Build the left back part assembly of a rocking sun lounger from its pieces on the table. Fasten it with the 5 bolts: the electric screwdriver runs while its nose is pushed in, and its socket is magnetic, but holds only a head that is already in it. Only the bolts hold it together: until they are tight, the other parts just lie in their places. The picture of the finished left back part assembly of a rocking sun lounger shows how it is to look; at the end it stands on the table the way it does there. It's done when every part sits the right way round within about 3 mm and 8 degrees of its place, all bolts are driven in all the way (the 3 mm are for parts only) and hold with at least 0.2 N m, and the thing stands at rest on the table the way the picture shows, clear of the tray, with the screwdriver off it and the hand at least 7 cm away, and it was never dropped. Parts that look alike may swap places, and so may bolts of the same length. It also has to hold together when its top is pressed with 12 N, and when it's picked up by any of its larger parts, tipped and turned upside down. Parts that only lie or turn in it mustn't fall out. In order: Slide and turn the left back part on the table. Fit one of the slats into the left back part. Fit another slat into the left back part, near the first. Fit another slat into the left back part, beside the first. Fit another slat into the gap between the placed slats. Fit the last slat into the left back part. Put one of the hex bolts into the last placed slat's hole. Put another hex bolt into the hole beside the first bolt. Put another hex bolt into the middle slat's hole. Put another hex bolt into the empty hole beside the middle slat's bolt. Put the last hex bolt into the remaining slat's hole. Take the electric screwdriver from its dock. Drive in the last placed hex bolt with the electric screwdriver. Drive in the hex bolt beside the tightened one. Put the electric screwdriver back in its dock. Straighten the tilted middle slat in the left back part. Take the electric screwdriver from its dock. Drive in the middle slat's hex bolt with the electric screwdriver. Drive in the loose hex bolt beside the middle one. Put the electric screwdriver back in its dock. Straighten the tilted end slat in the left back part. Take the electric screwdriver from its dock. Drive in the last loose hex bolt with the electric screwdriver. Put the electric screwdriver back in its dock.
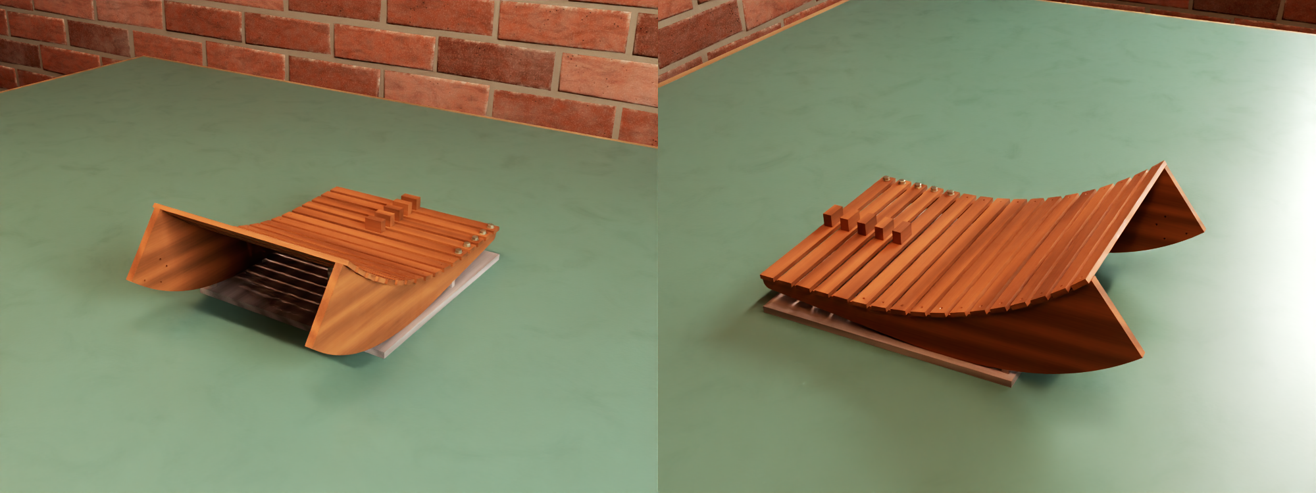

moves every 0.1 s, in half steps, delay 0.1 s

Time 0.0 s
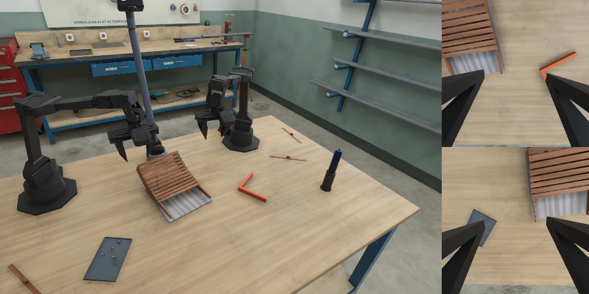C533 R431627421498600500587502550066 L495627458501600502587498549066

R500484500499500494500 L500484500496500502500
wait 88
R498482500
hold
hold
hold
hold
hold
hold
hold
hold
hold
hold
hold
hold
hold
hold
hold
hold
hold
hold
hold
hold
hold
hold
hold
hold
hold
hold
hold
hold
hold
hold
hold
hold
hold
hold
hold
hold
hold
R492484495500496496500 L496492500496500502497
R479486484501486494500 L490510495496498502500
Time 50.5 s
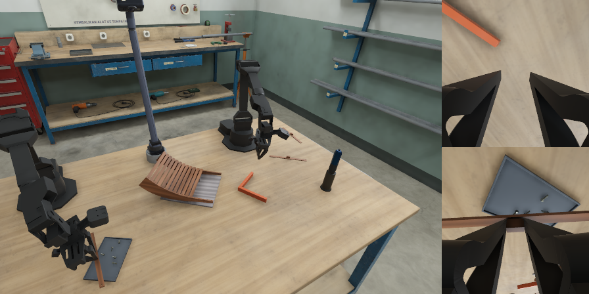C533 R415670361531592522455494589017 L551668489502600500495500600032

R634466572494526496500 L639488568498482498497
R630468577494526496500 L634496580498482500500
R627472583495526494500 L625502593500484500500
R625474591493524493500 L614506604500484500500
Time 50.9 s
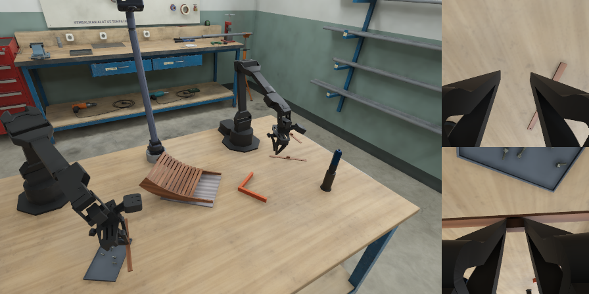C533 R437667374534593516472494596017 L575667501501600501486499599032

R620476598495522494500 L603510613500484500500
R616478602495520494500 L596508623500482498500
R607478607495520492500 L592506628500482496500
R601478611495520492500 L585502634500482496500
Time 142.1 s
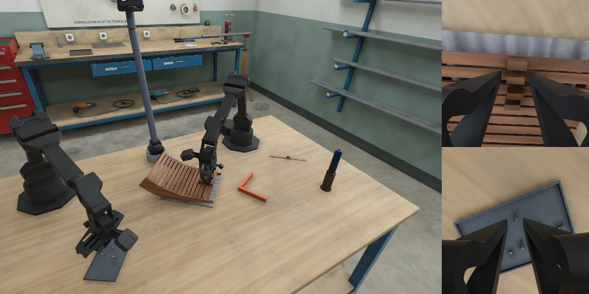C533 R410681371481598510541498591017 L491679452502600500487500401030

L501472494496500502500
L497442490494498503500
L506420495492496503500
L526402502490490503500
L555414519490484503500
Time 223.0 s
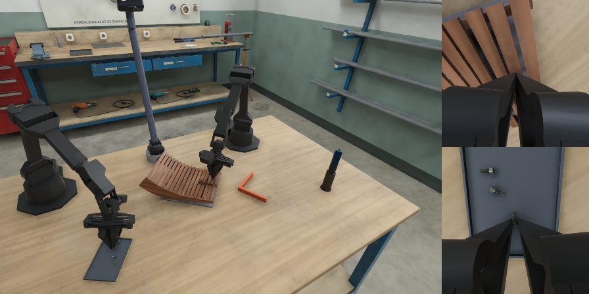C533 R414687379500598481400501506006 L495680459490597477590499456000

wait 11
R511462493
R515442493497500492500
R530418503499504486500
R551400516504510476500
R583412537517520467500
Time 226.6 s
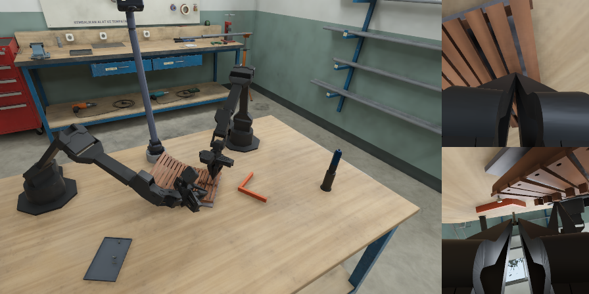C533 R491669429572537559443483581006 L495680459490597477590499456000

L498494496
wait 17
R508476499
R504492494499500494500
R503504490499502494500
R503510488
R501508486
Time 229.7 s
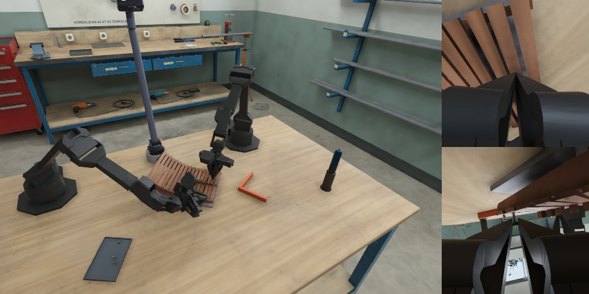C533 R491674428572537558443485581006 L495680459490597477590499456000

R501494492
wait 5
R502488494498500498500
R504474500499500494500
R508464505497500492500
R507462507
hold
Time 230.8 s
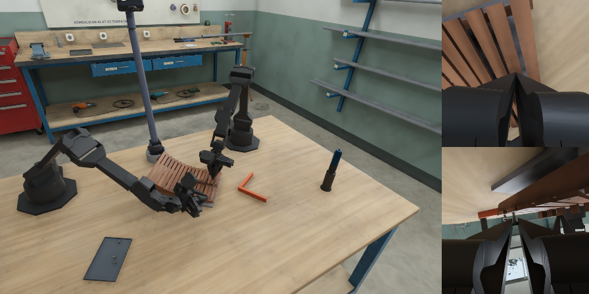C533 R491674428573537558443485581006 L495680459490597477590499456000

R505462510
hold
R503462510
R503462512
hold
R503466512
R501478506498498496500
R502488504
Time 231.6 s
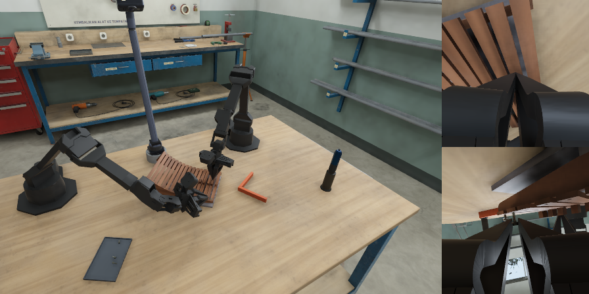C533 R491674428573536558443485581006 L495680459490597477590499456000

R502490502500498498500
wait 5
R504488502
R504476504499500494500
R503466506497500492500
R503464508
hold
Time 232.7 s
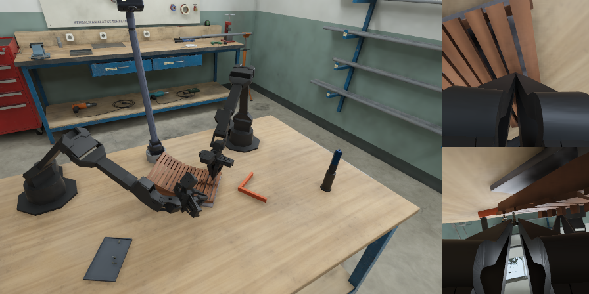C533 R491674428574536558443486581006 L495680459490597477590499456000

hold
R503464510
hold
R503466510
R503476506498498496500
R504486502
R504488500500498498500
hold
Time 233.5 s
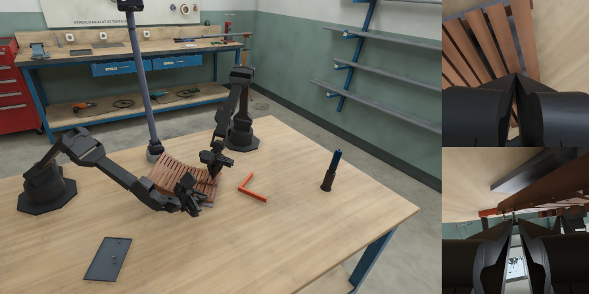C533 R491675428574536557444486581006 L495680459490597477590499456000

hold
hold
hold
hold
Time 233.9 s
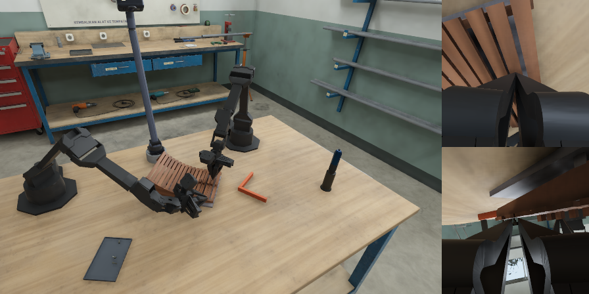C533 R491676429573536558443485581006 L495680459490597477590499456000

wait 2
R506476497 L499482492496500502500
R507474493 L497462486494498503500
R507474489500500496500 L491450485492498503500
L481440486490500503500
L471438488
R509474489500500496500 L463444491
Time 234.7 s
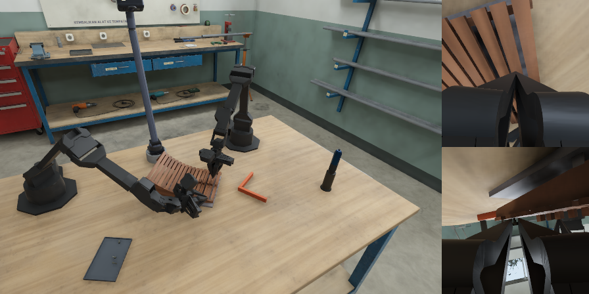C533 R490676429573537558443485581006 L495677459490597477590499457000

L467452491
R511474491 L477458490
hold
R511474491 L489466487
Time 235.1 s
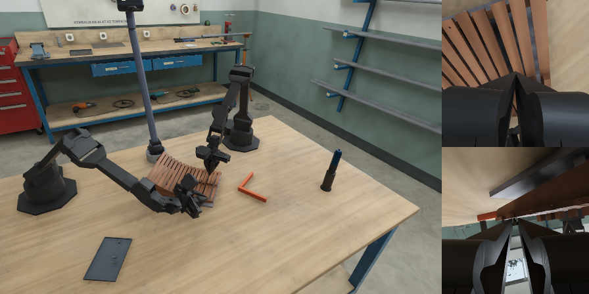C533 R491676428572537559443484580006 L492674459491597477590498456000

R511474493
R510476495
R510478497
R508482497498500496500
R506486497
R504492496498500498500
R502494496
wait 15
R506490501
R508488505
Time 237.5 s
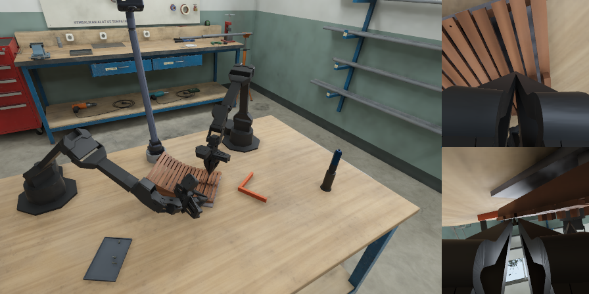C533 R491676428572537558443484581006 L491674459491597477590498456000

hold
R510488505
hold
hold
R507488507
hold
R506490502
R504490500498500496500
R504490498
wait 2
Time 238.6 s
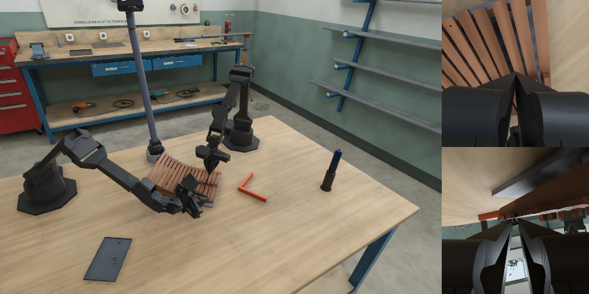C533 R492676428572537558443484581006 L491674459491597477590498456000

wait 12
R504486500
R504474504499500494500
R503466506497500492500
R503464506
R501464508
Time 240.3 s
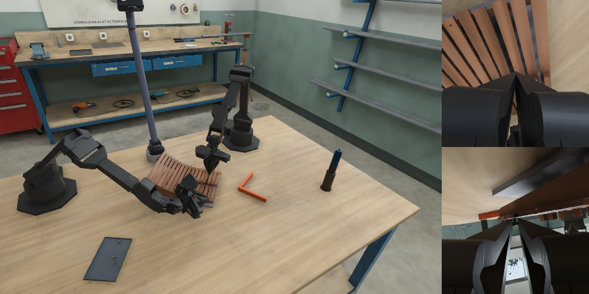C533 R492676428573536558443485581006 L491674459490597477590498456000

hold
hold
hold
R501462508
hold
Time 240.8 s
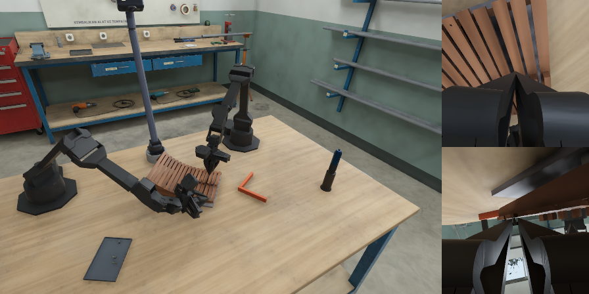C533 R491676428573536558444485581006 L491674459490597477590498456000

R501468506
R504480500498498496500
R504488496500498498500
R504490496
R504490494500500498500
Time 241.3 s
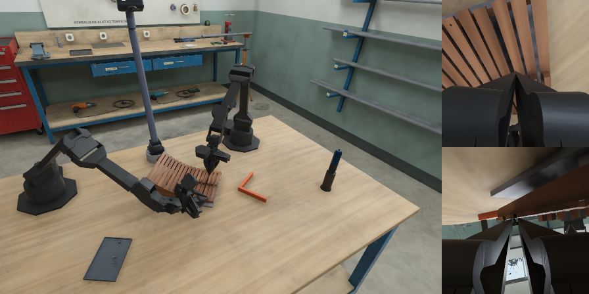C533 R491676429573536558443485581006 L491674459490597477590498456000

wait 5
R506482495498500496500
R506474495499500494514
R506472495499500494508
hold
hold
hold
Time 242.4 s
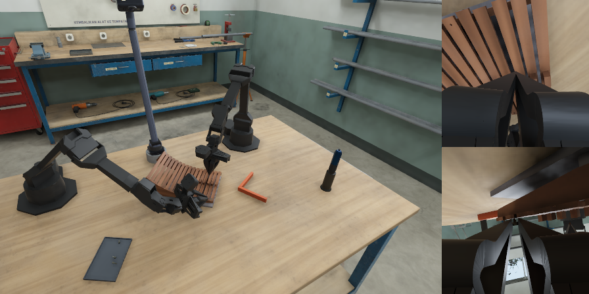C533 R491676428573536558443485581008 L491674459490597476590498456000

hold
R506470495
R505454490
R503432486499502492500
R499416484
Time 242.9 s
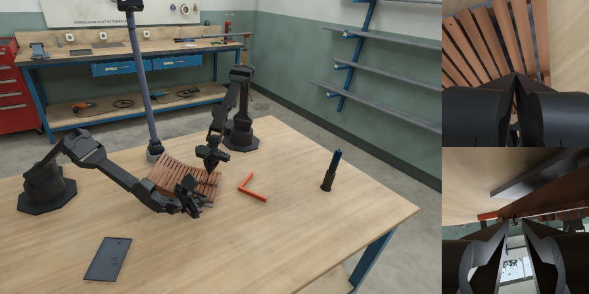C533 R491676429572537559443484580014 L491674459490597476590498456000

R498402482
R497408486
hold
hold
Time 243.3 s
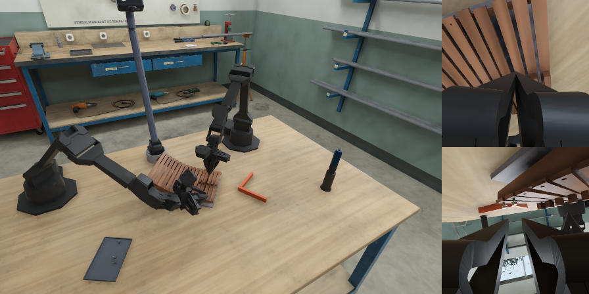C533 R490670427573536558443485581014 L491674459490597476590498456000

R502450494
hold
hold
hold
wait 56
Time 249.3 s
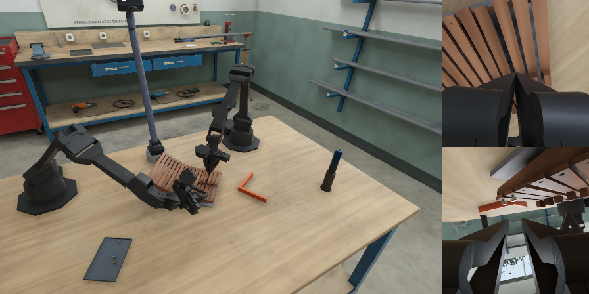C533 R490669427573536558443485581014 L491673459490597476590498456000

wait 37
R502450494
R497442490502502498500
R487434485505506506500
R464436471514510523500
R443444457519516540500
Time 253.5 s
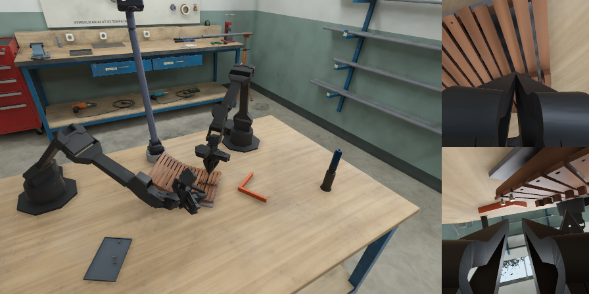C533 R489669427572538558444481581014 L491673459490597476590498456000

R424460443524522554500
R413468434525528564500
R407470432523532566500
R403470434518534568504
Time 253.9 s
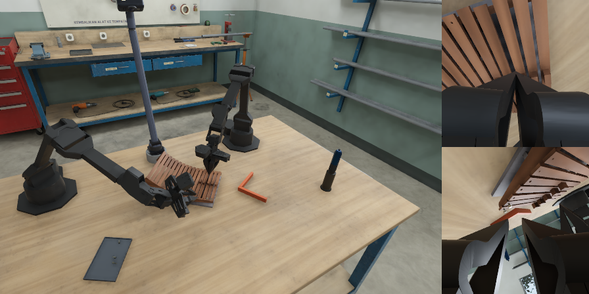C533 R478668419563553557468452581014 L491673459490597476590498456000

R401468431514536567500
R399468431510538567500
R398472429506542567500
R396476429502544566500
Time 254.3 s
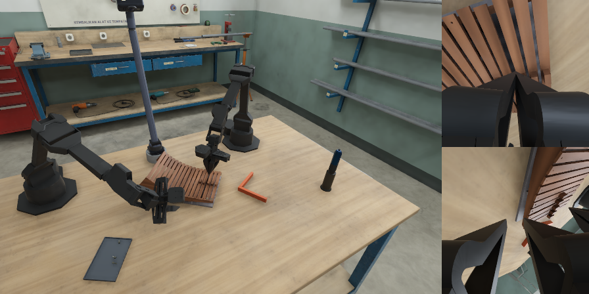C533 R464669411550569552503438579018 L491673459490597476590498456000

R395484431498546566500
R395490431494548566503
R395496431491552563500
R395496431489554561495
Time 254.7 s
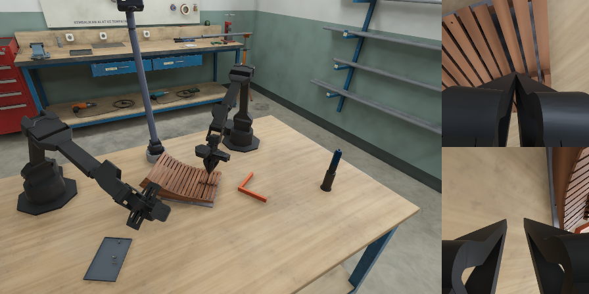C533 R448671401531585544546447571021 L491673459490597476590498456000

R394492429485558559500
R394488429483558555500
R397486431480558550500
R405490436478554546500
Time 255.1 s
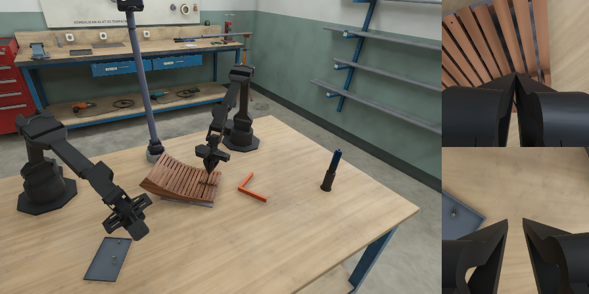C533 R432674390510594532581474553016 L491673459490597476590498456000

R430510452483540533500
R457524468488524519500
R479520482
hold
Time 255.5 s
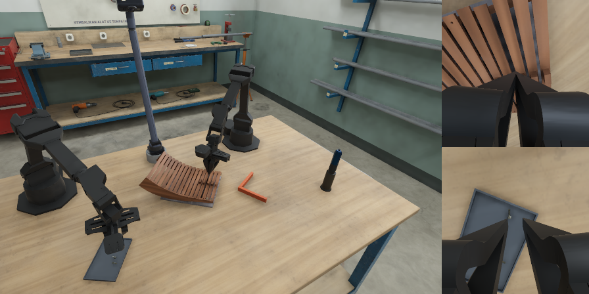C533 R419678382495597523595498532016 L491673459490597476590498456000

R497504494
hold
hold
hold
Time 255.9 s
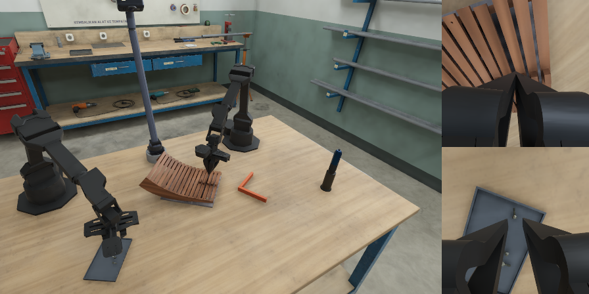C533 R419680382494597523595499531016 L491673459490597476590498456000

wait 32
L495478492494500503500
hold
hold
hold
hold
hold
hold
hold
hold
hold
hold
hold
hold
hold
hold
hold
R502492496 L495482492
R504500498498500498500 L498498496496500502500
R508510503498498498500 L504516498500500502500
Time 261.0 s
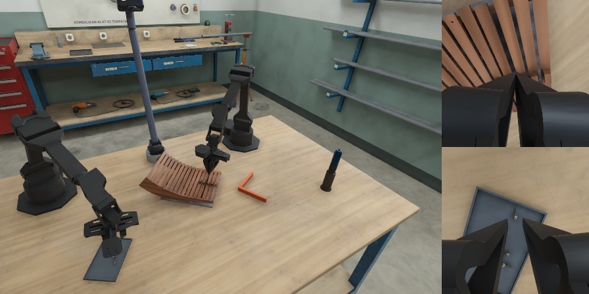C533 R419680382494597523595499531016 L491673458490596476590498456000

R506518504498496498500 L506528501
R505520506 L508532501502500500500
R504516504 L506524499500500500500
R504512502 L502516498
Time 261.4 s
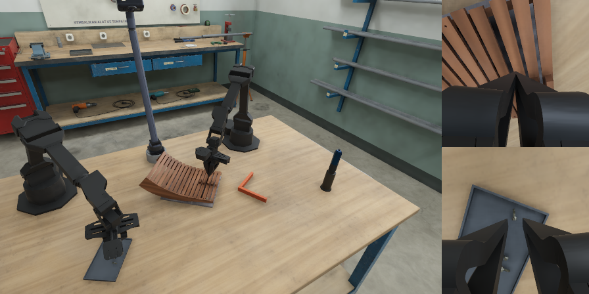C533 R419684382494597522595499532016 L491677459490597477590499456000

R502508502 L500510500
R502506502 L500506500500502500500
R502504502500498500500 L500502500
R502504502
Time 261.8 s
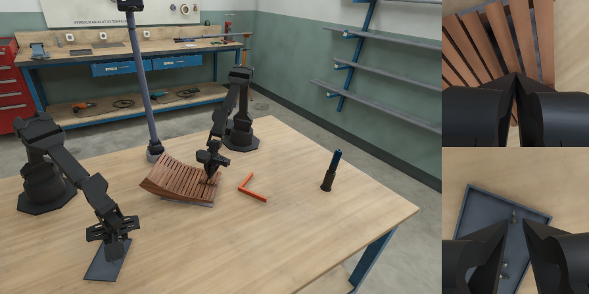C533 R419686382494597522595499532016 L492680459490597477590499456000

L500498498
L498496496498498500500
L498494496
hold
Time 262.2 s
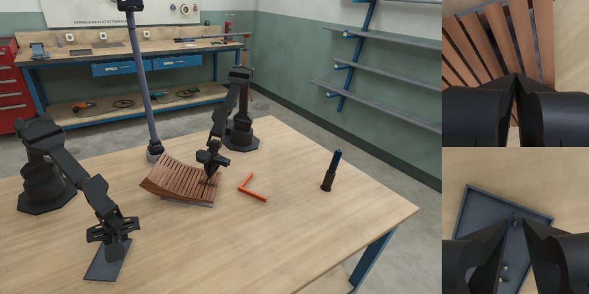C533 R419687382493597523595499532016 L492680459490597477590499456000

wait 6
L498494496498500502500
R504494500
R506486497496500496500
R511478493497500494484
R511476493
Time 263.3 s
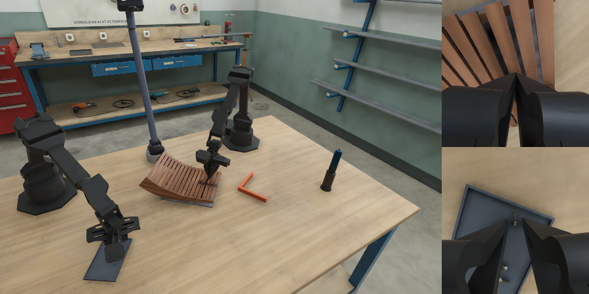C533 R419687382493597523595499532016 L492680459490597477590498456000

hold
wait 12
R511474493
R511458493495500494500
R513438493495500492500
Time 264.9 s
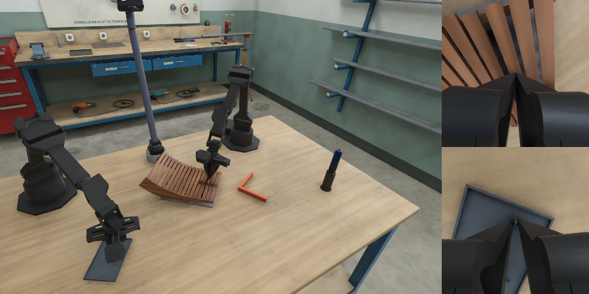C533 R418687383493597523595499532006 L492680459490597477590499456000

R528414502497490484500
R547400514500478474500
R570412532507460462500
R588434548512448451500
